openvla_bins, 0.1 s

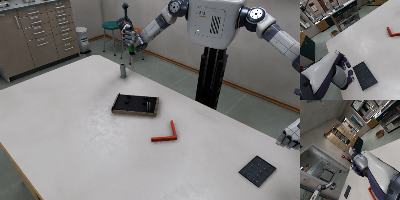R -42 -304 1083, 81 38 -45, -59 48 -65, 0, tips 54 100 78, 22 37 69, 5 34 72, -11 38 77, -29 47 79. L 514 168 902, -14 67 73, 82 -34 47, 1, tips 18 -35 106, 18 -59 108, 6 -44 75, -10 -40 66, -21 -39 59. Base. Camera 856, 0 -81 -59

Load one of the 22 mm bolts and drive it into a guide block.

128 128 128 128 128 128 0 128 128 128 128 128 128 128 128 128 128 128 128 128 128 128 128 128 128 128 128 128 3 128 128 128 128 128 128 128 128 128 128 128 128 128 128 128 128 128 128
